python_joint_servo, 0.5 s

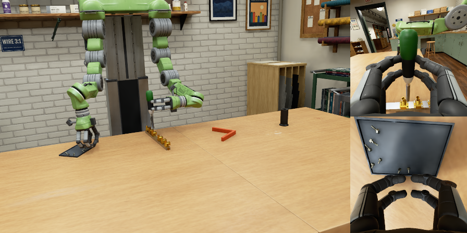R joints 19 14 21 61 44 -116 -126, 546 -328 779, 6 8 -99, -83 56 -1, 9, tips 18 -13 131, 18 12 131, -18 12 130, -18 -12 130. L joints 7 -7 34 53 128 -116 20, 473 -4 923, 5 -100 1, -99 -5 -13, 22, tips 19 18 145, 18 -19 145, -18 -19 145, -18 19 145. Torso joints 728. Base. Camera 1921 -415 1242, -91 34 -25, 36 93 -5
right.servo_j([0.324, 0.238, 0.372, 1.070, 0.774, -2.022, -2.192])
right.gripper.move(0.009)
right.move_thumb(0.018, -0.013, 0.131)
right.move_index(0.018, 0.012, 0.131)
right.move_middle(-0.018, 0.012, 0.130)
right.move_ring(-0.018, -0.012, 0.130)
left.servo_j([0.130, -0.122, 0.590, 0.916, 2.242, -2.022, 0.357])
left.gripper.move(0.022)
left.move_thumb(0.019, 0.018, 0.145)
left.move_index(0.018, -0.019, 0.145)
left.move_middle(-0.018, -0.019, 0.145)
left.move_ring(-0.018, 0.019, 0.145)
torso.move(0.728)
base.move(0.000, 0.000, 0.000)

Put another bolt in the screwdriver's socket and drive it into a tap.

right.move_index(0.018, 0.012, 0.130)
right.move_ring(-0.018, -0.012, 0.131)
left.servo_j([0.130, -0.085, 0.551, 0.875, 2.239, -2.023, 0.306])
left.gripper.move(0.007)
left.move_thumb(0.019, -0.013, 0.128)
left.move_index(0.016, 0.024, 0.118)
left.move_middle(-0.020, 0.025, 0.117)
left.move_ring(-0.019, -0.025, 0.116)
